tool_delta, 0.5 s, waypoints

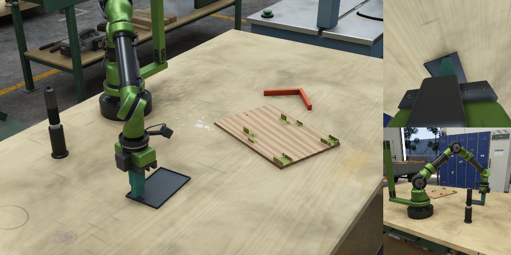R -143 718 998, -1 100 -1, -72 0 69, 0. Camera 1503, -1 48 88, 100 2 0

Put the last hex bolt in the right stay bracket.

R517487478500518500511
